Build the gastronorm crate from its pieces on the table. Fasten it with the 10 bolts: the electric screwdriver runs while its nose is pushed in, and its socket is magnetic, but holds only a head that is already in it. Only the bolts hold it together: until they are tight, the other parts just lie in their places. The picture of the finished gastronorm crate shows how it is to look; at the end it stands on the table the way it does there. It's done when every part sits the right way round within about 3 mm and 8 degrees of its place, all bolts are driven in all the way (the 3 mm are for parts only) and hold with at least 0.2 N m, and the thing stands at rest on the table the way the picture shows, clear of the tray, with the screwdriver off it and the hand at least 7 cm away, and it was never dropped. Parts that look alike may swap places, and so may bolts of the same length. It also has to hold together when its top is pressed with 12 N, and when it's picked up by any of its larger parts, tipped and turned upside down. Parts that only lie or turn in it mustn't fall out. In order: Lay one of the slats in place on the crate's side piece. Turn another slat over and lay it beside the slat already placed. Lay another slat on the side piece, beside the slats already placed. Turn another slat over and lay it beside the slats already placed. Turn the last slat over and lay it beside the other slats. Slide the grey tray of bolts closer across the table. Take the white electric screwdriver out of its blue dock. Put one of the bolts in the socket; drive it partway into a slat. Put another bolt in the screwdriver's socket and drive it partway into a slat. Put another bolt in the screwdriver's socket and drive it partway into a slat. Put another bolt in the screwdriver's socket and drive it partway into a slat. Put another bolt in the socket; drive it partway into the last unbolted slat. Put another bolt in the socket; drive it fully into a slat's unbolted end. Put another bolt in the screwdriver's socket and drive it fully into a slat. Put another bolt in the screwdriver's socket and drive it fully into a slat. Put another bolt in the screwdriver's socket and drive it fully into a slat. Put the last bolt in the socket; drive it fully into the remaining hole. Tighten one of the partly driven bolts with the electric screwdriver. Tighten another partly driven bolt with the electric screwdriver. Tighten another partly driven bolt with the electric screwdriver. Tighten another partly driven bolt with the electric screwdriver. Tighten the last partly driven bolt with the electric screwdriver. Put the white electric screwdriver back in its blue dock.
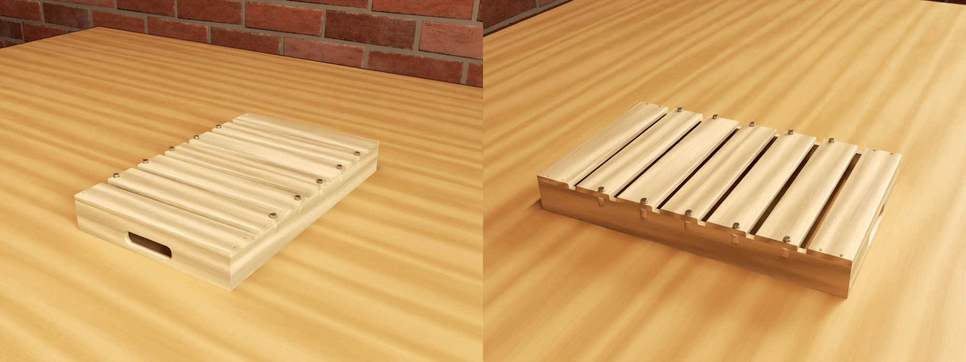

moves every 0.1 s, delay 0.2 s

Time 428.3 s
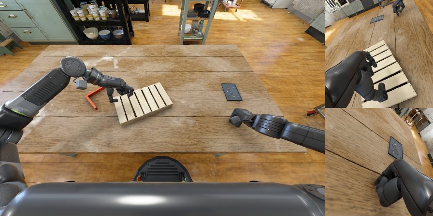C558 R596636313499600500517500599000t521544581i517550625m506543574r490540566l478539559e640551236 L454607328512597480410502457029t517484607i516422608m506456574r490460566l479461560e380575270 E500553

R503483509498502499500i500501500
R506481518495503497500i501495499
R511484529492504496500i501494498
R515488541490505495500i501496499
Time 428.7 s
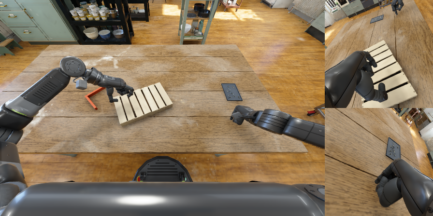C558 R593631316501600496521503598000t521544581i517552626m506543574r490540566l478539559e634553236 L449607329512597480409502458029t517484607i516422608m506456574r490460566l479461560e374576272 E500553

R518492547488505496500
R519494552487504498500i500499500
R518495554488502500500
R516496554489500502500
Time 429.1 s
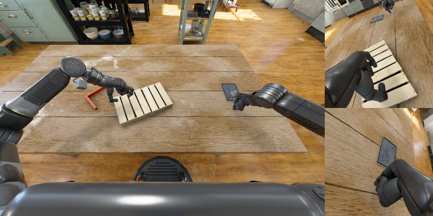C558 R601628333505598480527518595000t521544581i517548625m506543574r490540566l478539559e630568251 L449608329512597480409502458029t517484607i516422608m506456574r490460566l479461560e374576272 E500553

R514497553491499504500
R514499554495498505500
R514501552499497504500e471501545
R514501550503496503500
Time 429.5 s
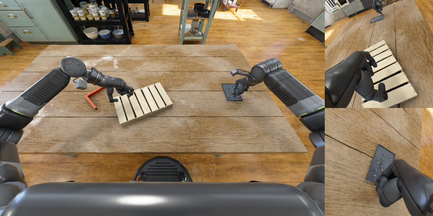C558 R606627355499594467524533591000t521544581i517548625m506543574r490540566l478539559e618576272 L449608329512597479409502458029t517484607i516422608m506456574r490460566l479461560e374576271 E500553

R513500549507496502500
R511502548511497501500
R510505544512498500500
R509508537511499499500
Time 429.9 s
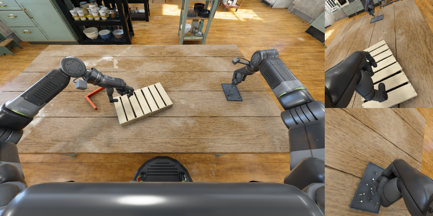C558 R611628376496596473517528595000t521544581i517548625m506543574r490540566l478539559e606574287 L449608329512597479409502458029t517484607i516422608m506456574r490460566l479461560e374576271 E500553

R508511527509499498500
R506513515506500498500
R504513506504500498500
R502511501
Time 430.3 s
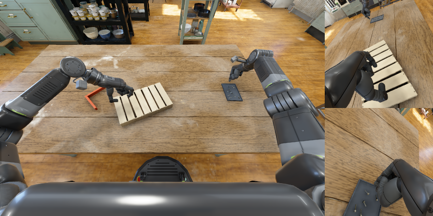C558 R613632388496598483516517597000t521544581i517548625m506543574r490540566l478539559e596573296 L449608329512597479409502458029t517484607i516422608m506456574r490460566l479461560e374576271 E500553

R501509499
R501505499
R501502499
hold
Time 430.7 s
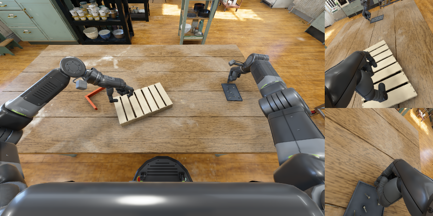C558 R614636388497599485516515598000t521544581i517548625m506543574r490540566l478539559e595574297 L449608329512597479409502458029t517484607i516422608m506456574r490460566l479461560e374576271 E500553

R500499499
hold
hold
Ri500501500
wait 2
Ri500502501
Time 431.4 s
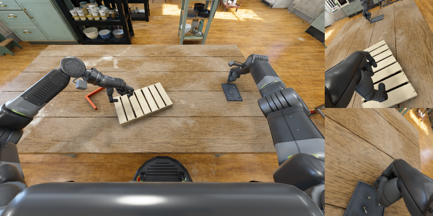C558 R614637389498599485516515598000t521544581i517547624m506543574r490540566l478539559e594574297 L449608329512597479409502458029t517484607i516422608m506456574r490460566l479461560e374576271 E500553

Ri500502501
hold
hold
Ri499502500
hold
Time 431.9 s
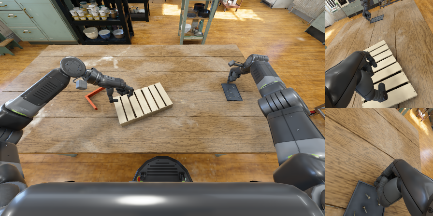C558 R614637388498599485516515598000t521544581i518547624m506543574r490540566l478539559e594574297 L449608329512597479409502458029t517484607i516422608m506456574r490460566l479461560e374576271 E500553

hold
Ri500502501
Ri500502501
hold
hold
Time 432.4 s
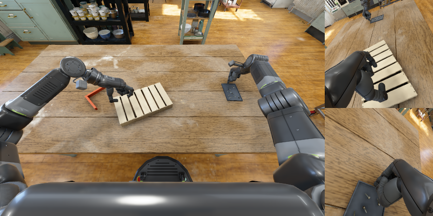C558 R614637388498599485516515598000t521544581i518547624m506543574r490540566l478539559e594574297 L449608329512597479409502458029t517484607i516422608m506456574r490460566l479461560e374576271 E500553

hold
Ri499501500
hold
Ri499502501
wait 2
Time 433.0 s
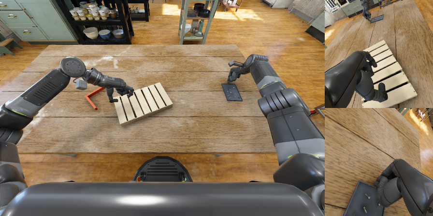C558 R614637389498599485516515598000t521544581i517547624m506543574r490540566l478539559e594574297 L449608329512597479409502458029t517484607i516422608m506456574r490460566l479461560e374576271 E500553

hold
Ri500501500
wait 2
Ri500502501
Ri500502501
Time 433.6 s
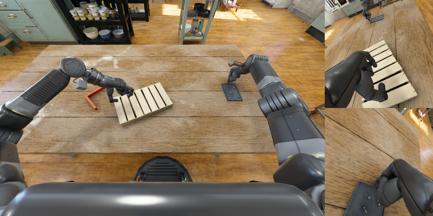C558 R614637388498599485516515598000t521544581i518546624m506543574r490540566l478539559e594574297 L449608329512597479409502458029t517484607i516422608m506456574r490460566l479461560e374576271 E500553

R500499499
R500501499
hold
R499502498i499502501
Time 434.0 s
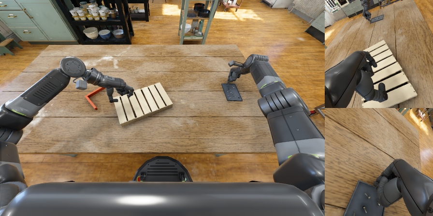C558 R614637389498599485516515598000t521544581i518546624m506543574r490540566l478539559e594574297 L449608329512597479409502458029t517484607i516422608m506456574r490460566l479461560e374576271 E500553

Ri499503501
R500502497
R500502495i499504501
R500502492
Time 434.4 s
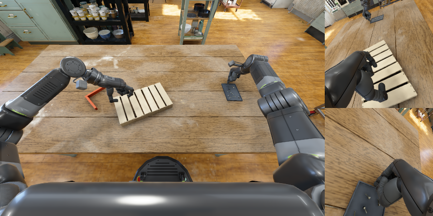C558 R614637389498599486516515598000t521544581i517546624m506543574r490540566l478539559e594574297 L449608329512597479409502458029t517484607i516422608m506456574r490460566l479461560e374576271 E500553

R501502489
R501502487i499504501
R501503485i499503501
R502504483
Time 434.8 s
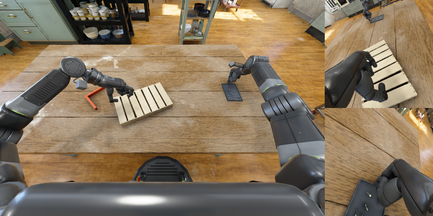C558 R614636386498599486516514598000t521544581i517551625m506543574r490540566l478539559e599577292 L449608329512597479409502458029t517484607i516422608m506456574r490460566l479461560e374576271 E500553

R503505481
R504506480i501490498
R505506480i502486496
R505506479i503481495
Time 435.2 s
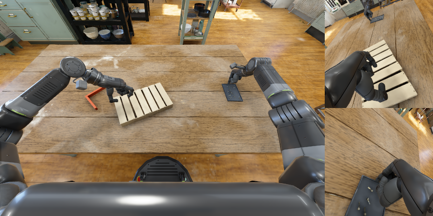C558 R614635382497599488516513598000t521544581i515564628m506543574r490540566l478539559e605579286 L449608329512597479409502458029t517484607i516422608m506456574r490460566l479461560e374576271 E500553

R504506479i503478494
R503506479i504476494
R502505480i504475493
R502505480i504474492
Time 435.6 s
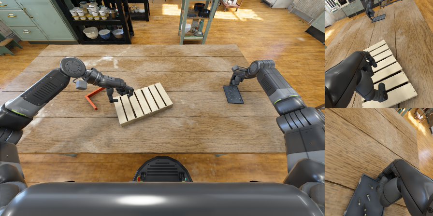C558 R614635377498599488516513598000t521544581i515564628m506543574r490540566l478539559e610580280 L449608329512597479409502458029t517484607i516422608m506456574r490460566l479461560e374576271 E500553

R502504482i504476492
R501503483i504477492
R501503485i504478492
R500503486i503479492
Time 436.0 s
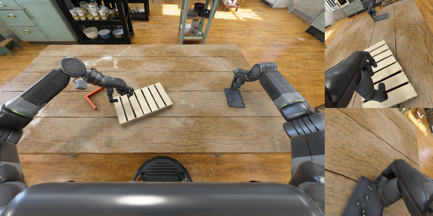C558 R615636372498599487516513598000t521544581i517554626m506543574r490540566l478539559e613581275 L449608329512597479409502458029t517484607i516422608m506456574r490460566l479461560e374576271 E500553

R500505489i502486494
R501505491i502487495
R501505492
hold
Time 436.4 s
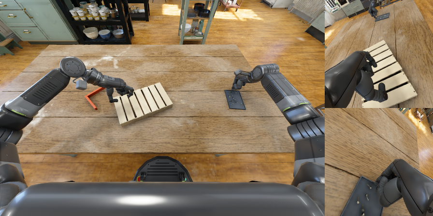C558 R615635370498599487516513598000t521544581i518547624m506543574r490540566l478539559e615581274 L449608329512597479409502458029t517484607i516422608m506456574r490460566l479461560e374576271 E500553

hold
hold
Re480533501
hold
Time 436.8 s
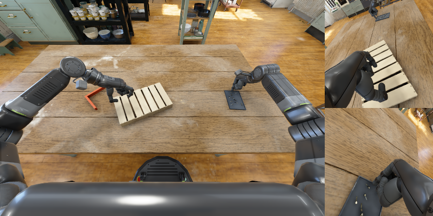C558 R615635370498599487517513598000t521544581i522546624m506543574r490540566l478539559e615581273 L449608329512597479409502458029t517484607i516422608m506456574r490460566l479461560e374576271 E500553

Ri498490495
hold
hold
Ri502491496
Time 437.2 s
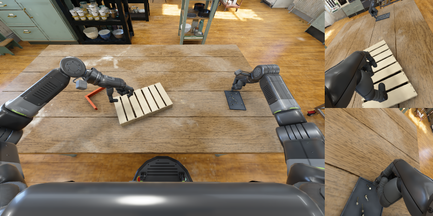C558 R614636369497599486516514598000t521543581i518544623m506543574r490540566l478539559e610589274 L449608329512597479409502458029t517484607i516422608m506456574r490460566l479461560e374576271 E500553

hold
Ri501492496
Ri501492497
Ri500493497
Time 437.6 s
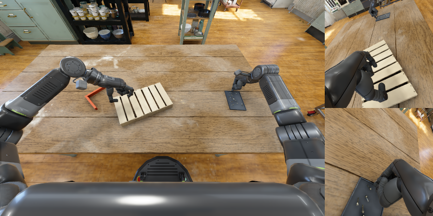C558 R615636369498599486516514598000t521543581i519544623m506543574r490540566l478539559e610589274 L449608329512597479409502458029t517484607i516422608m506456574r490460566l479461560e374576271 E500553

Ri495496498
Ri500494497
Ri500494497
Ri499496497
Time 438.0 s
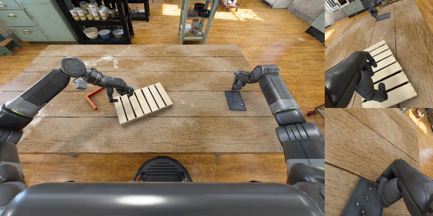C558 R615636369497599486516514598000t521543581i518545623m506543574r490540566l478539559e610589274 L449608329512597479409502458029t517484607i516422608m506456574r490460566l479461560e374576271 E500553

Ri499496498
hold
Ri498498499
Ri499496498
hold
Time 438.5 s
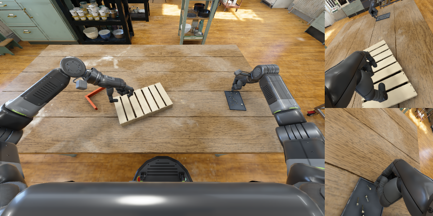C558 R615636369497599486516514598000t521544581i517546624m506543574r490540566l478539559e610589274 L449608329512597479409502458029t517484607i516422608m506456574r490460566l479461560e374576271 E500553

Ri498497499
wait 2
Ri499497498
Ri498497499
hold
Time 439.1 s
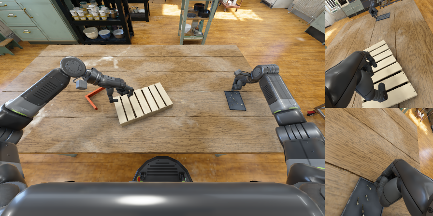C558 R615635369497599486516514598000t521544581i518546624m506543574r490540566l478539559e610589274 L449608329512597479409502458029t517484607i516422608m506456574r490460566l479461560e374576271 E500553

Ri498498499
hold
Ri498498499
Ri499496498
hold
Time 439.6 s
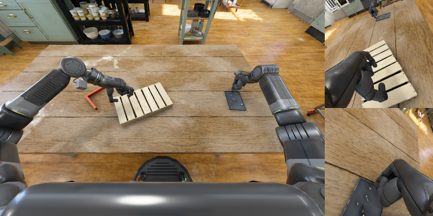C558 R615636370497599486516514598000t521544581i518546624m506543574r490540566l478539559e610589274 L449608329512597479409502458029t517484607i516422608m506456574r490460566l479461560e374576271 E500553

Ri498497499
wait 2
Ri497499500
Ri497500500
Ri497501500
hold
Ri497501500
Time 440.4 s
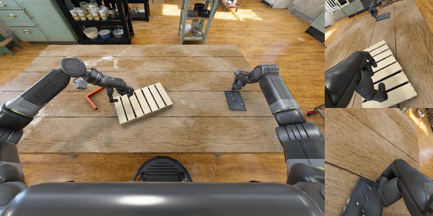C558 R615635369497599486516514598000t521544581i517546624m506543574r490540566l478539559e610589274 L449608329512597479409502458029t517484607i516422608m506456574r490460566l479461560e374576271 E500553

hold
hold
Ri497501500
Ri496502500
hold
Ri497501500
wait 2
R502505497i497500500
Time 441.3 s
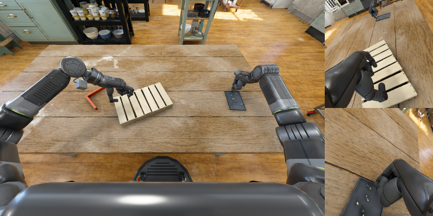C558 R615635369497599486516514598000t521544581i517546624m506543574r490540566l478539559e610589274 L449608329512597479409502458029t517484607i516422608m506456574r490460566l479461560e375576272 E500553

hold
R503504499i497502500
R503502501i496504501
R502496503
R501488504i496504501
R500476504i498501500
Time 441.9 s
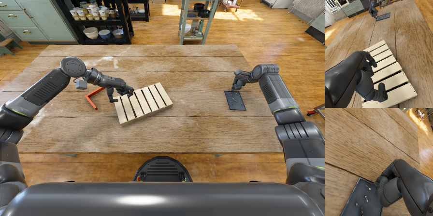C558 R615636370497599485516515598000t521544581i517547624m506543574r490540566l478539559e609588276 L449608329512597479409502458029t517484607i516422608m506456574r490460566l479461560e374576272 E500553

R500468501i500499500
R500469499i500499500
R500477499
R499487499
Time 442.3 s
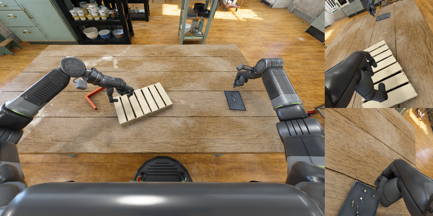C558 R615626371498599485516515598000t521544581i517550625m506543574r490540566l478539559e610584277 L449608329512597479409502458029t517484607i516422608m506456574r490460566l479461560e374576271 E500553

hold
R499498499
hold
hold
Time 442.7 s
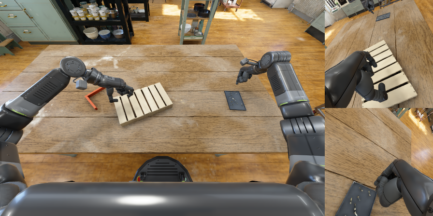C558 R615622371498599485516515598000t521544581i517548625m506543574r490540566l478539559e610583278 L449608329512597479409502458029t517484607i516422608m506456574r490460566l479461560e374576271 E500553

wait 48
Lt500502504i499497506m500500504r500501501
Lt503509512i500488514m499497520r500502513l501502505
Lt499518516i502477516m498476542r499493537l500499527
Lt498523512i503476509m498445545r497456553l496475546
Lt499519505i505486503m499447530r497438542l492441539
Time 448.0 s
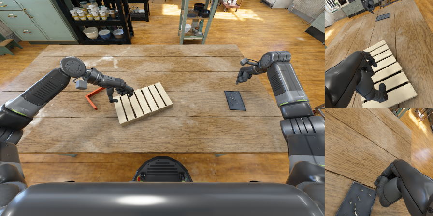C558 R615622371498599485516515598000t521544581i517548625m506543574r490540566l478539559e610583278 L449608329512597479409502458039t518489615i515414618m506456587r490462574l479462562e374576271 E500553

Lt501511500m500463509r499447519l493437517
Lt499505499i503499500m500482500r500475502
Li501500500r500487498l500484494
Lr500491499l500495497
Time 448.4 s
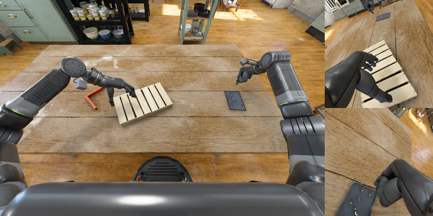C558 R615622371498599485516515598000t521544581i517548625m506543574r490540566l478539559e610583278 L449608329512597479409502458096t517511623i520395624m504401625r488403623l472405607e374576271 E500553

Rt500501505i499506502
Rt499495524i498523504
Rt496473541i498537503
Rt495449537i499545499
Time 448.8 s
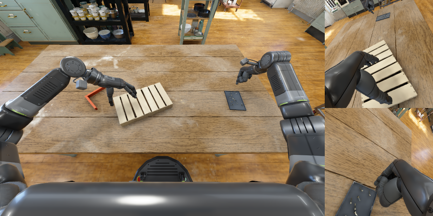C558 R615622371498599485516515598000t521544583i517551625m506543574r490540566l478539559e610583278 L449608329512597479409502458096t515512623i521396625m504394625r488393622l473398603e374576271 E500553

Rt496452521i500540496l501500500
Rt498468503
Rt499487498
Rt500494498
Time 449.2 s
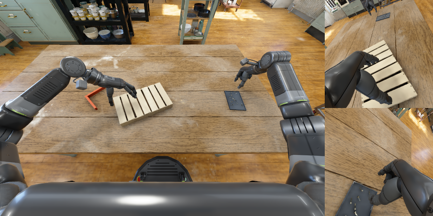C558 R615622371498599485516515598059t516496625i515597626m506543574r490540566l478539560e610583278 L449608329512597479409502458096t515512623i521396625m504394625r488393622l473398604e374576271 E500553

hold
hold
Rt500499500
hold
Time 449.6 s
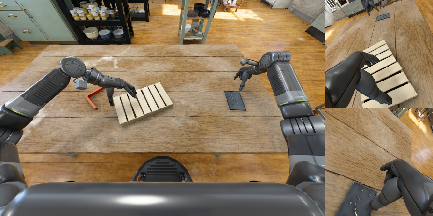C558 R615622371498599485516515598071t515488623i515604624m506543574r490540566l479539560e610583278 L449608329512597479409502458096t515512623i521396625m504394625r488393622l473398604e374576271 E500553

hold
hold
hold
hold
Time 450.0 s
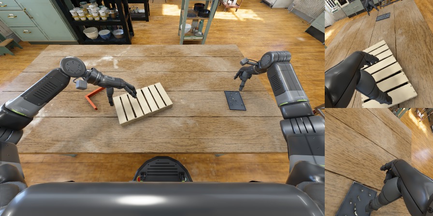C558 R615622371498599485516515598071t515488623i515604624m506543574r490540566l479539560e610583278 L449608329512597479409502458096t515512623i521396625m504394625r488393622l472397603e374576271 E500553

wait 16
R500498499t500501500i500499500
R500492499t500506501i500493501 L497497502501500499500
R500483499t500511501i500488501 L494494507503499498500
R500482499t500514501i500491500 L487488515507497497500
Rt500513497 L481483522510496495500
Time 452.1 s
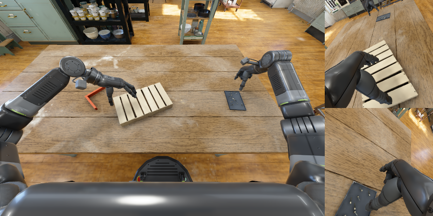C558 R615619371498599485516515598061t516493624i515596627m506543574r490540566l479539560e611582278 L448607331513597481410504458096t515512623i521396625m504394625r488393622l472397603e374576271 E500553

Rt499512490i499494491 L475477528513495493500
Rt500513483i499490485 L471473531515493492500
Ri501489483 L467470531515492491500
Rt501510491i502490489 L464469529514492491500
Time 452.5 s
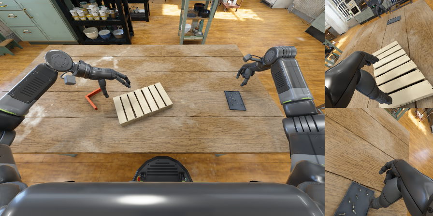C558 R615617371498599485516515598038t515511616i515584619m506543574r490540566l479539560e611582278 L440598342523597499414519453096t515512623i521396625m504394625r488393622l472397603e371574268 E500553

Rt501511496i502490495 L463469525513491490500
Rt501511499i501490499 L462469522512491490500
Rt501510500i501488500 L460469518512490489500
Rt501506500i501489500 L461469515511490489500
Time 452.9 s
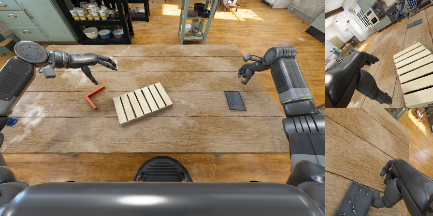C558 R615617371498599485516515598019t517523606i517571608m506543574r490540566l479539560e611582278 L425586354535592520424540448096t515512623i521396625m504394625r488393622l472397603e369572263 E500553

Rt501504500i501495500 L459468511510489489500e492493486
Rt500504500i500496500 L458467508509489489500
Rt499498499i500497499 L456467504508488488500
Rt500502497i502491496m500500498r500501498l500500498 L455469502507488488500
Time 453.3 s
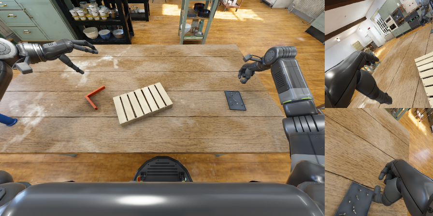C558 R615617371498599485516515598007t518530607i518562608m506543574r490540566l479539560e611582278 L408572361544581539440559445096t515512623i521396625m504394625r488393622l472397603e366570257 E500553

Rt501508495i502487493m500500497r500500497l501500497 L454471499506488488500
Rt501511495i502489494m500500497 L454473496505487488500
Rt500497502i499507503m500500499r500500499l501500500 L454474493505487487500
Rt500497504i498510506m500500502r500500502l500500502 L453474490504487487500
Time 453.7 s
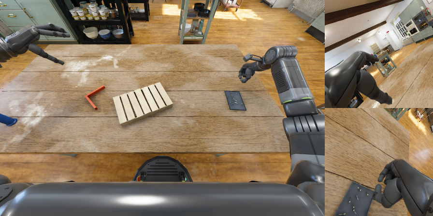C558 R615617371498599485516515598000t518537603i520550602m506543571r490540563l479539557e611582278 L390560361549569554462572443096t515512623i521396625m504394625r488393622l472397603e363568251 E500553

Ri498509505 L453476488503487487500e499506485
Rm500500502 L453478486503486487500
Rm500500502r500500501l500500501 L453483483502486486500
L454485480502487486500
